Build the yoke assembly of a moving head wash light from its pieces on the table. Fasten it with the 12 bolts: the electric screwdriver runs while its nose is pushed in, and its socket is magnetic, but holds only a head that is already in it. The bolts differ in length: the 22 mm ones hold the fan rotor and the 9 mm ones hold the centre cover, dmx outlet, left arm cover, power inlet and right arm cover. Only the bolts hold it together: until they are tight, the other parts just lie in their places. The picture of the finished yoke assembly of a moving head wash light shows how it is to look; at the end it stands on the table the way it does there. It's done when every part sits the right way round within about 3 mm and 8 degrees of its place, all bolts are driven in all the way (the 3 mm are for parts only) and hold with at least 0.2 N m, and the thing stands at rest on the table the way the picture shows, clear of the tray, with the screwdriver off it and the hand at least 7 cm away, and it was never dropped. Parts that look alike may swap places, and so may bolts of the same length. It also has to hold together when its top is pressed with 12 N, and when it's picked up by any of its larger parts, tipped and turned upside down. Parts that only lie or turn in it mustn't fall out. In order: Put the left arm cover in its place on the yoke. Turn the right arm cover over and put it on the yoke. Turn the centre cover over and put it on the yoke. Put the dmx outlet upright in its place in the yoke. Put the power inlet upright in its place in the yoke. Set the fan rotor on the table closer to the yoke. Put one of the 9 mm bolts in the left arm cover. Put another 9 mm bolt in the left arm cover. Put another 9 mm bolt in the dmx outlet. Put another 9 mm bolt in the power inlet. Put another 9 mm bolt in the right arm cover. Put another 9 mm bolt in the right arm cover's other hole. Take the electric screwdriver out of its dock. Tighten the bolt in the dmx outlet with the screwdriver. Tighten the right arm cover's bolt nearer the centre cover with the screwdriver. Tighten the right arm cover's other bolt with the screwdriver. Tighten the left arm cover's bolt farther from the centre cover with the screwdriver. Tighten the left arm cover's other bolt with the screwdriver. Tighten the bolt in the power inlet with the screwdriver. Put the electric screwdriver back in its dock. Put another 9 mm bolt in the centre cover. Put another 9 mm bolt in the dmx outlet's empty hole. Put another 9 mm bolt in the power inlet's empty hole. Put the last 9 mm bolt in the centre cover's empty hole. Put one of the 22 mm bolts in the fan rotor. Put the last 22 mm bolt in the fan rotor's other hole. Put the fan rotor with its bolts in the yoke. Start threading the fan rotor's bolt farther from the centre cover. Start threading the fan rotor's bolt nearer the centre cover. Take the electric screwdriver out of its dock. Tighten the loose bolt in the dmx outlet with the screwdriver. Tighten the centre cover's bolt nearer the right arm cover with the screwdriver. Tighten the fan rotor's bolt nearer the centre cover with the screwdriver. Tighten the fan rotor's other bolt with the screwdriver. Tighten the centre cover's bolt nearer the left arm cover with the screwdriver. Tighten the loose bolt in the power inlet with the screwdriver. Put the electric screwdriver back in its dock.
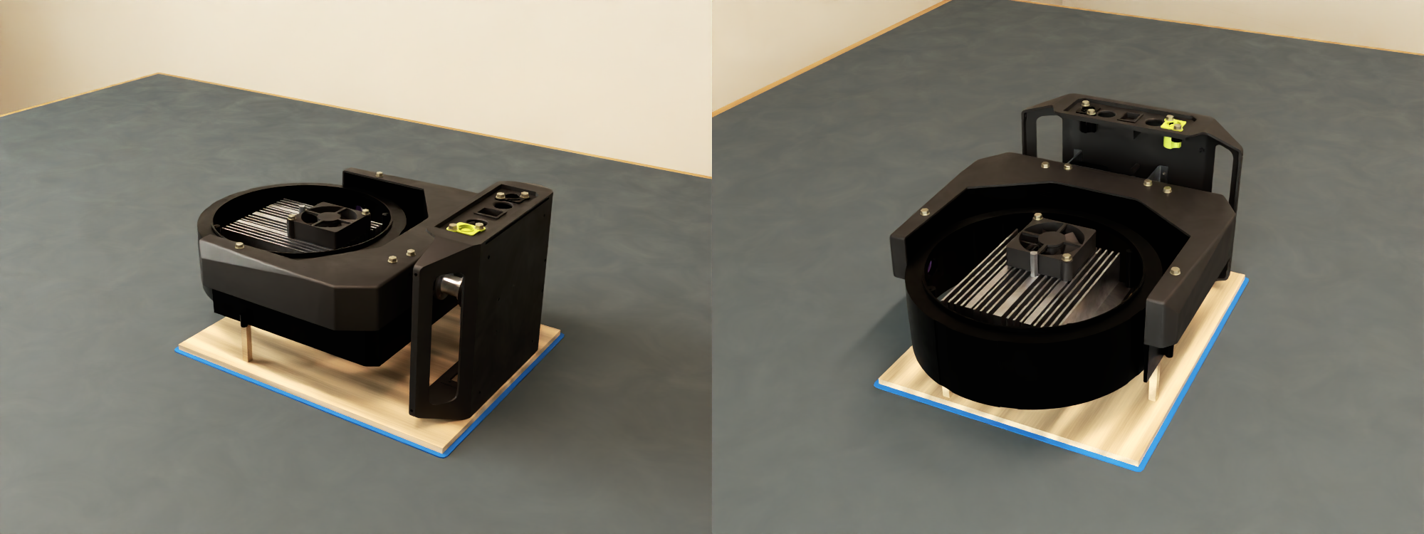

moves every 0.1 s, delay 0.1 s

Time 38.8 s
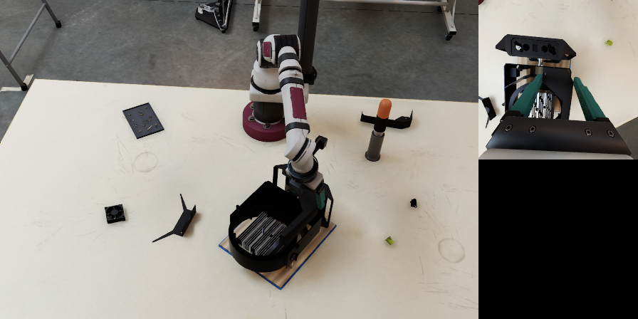C547 R547771467518596523576502435064

R506513497
R501509499
R500504500
hold
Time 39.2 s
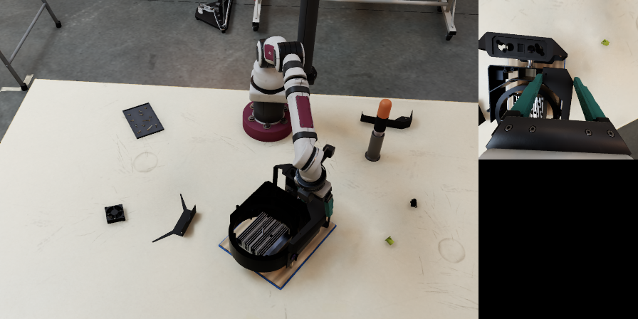C547 R551776466519596522576500435064

hold
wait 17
R500501500
R500503500
R500504500
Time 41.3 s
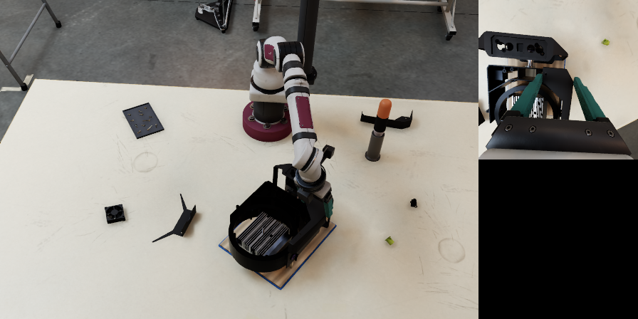C547 R551777466519596522576500435064

R499504499
R499503499
R499503499
R500504499501500499500
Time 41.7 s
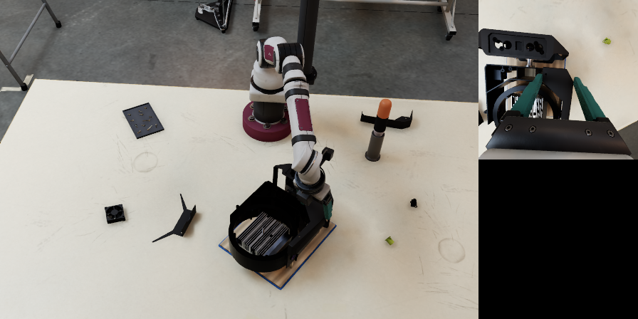C547 R550778465519596522576500435064

R500504498502500498500
R499504499502500498500
R499504500
R500505500501500500500
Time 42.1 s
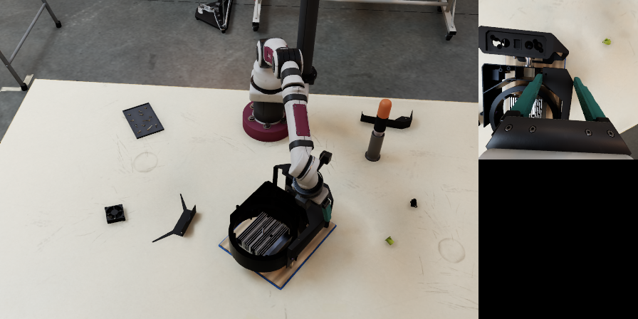C547 R550780465521595524576500435064

R500506500
R500506500
R500505500
R500505500500500499500
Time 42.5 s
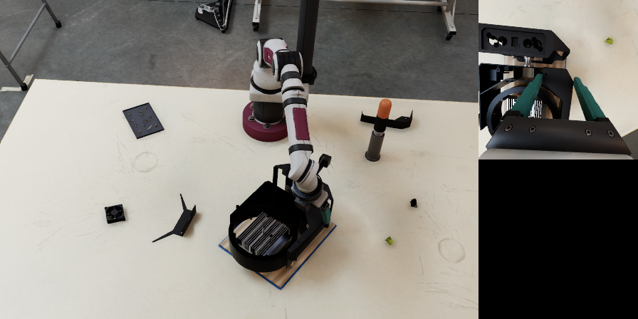C547 R550782465521595525576501435064

R500505500
R500505500
R500505500
R499504501
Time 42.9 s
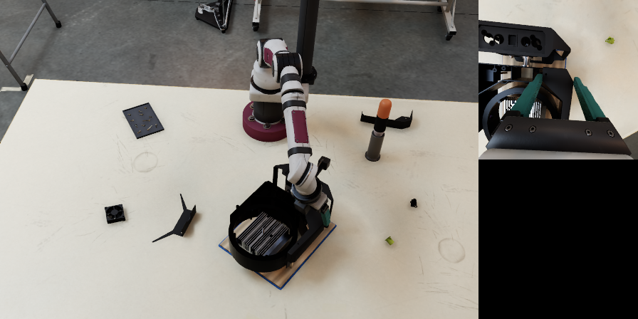C547 R550785465522594525576500435064

R499503500
R500502499
hold
R500501500
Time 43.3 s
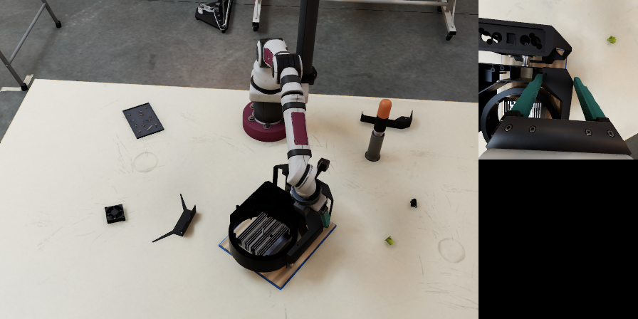C547 R550786465521594526576500435064

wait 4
R500501500500500500514
hold
R500501500500500500505
hold
hold
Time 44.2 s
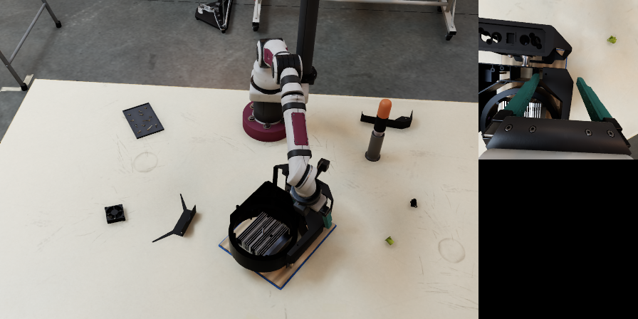C547 R550786465521594526576500435078

hold
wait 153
R500499500
R499494499
R497488497
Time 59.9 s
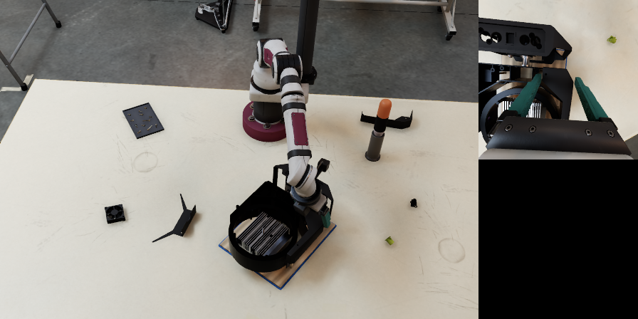C547 R550786465522594526576500435069

R496482496
R497477497500499501500
R505473507501497502500
R516472518502495504500
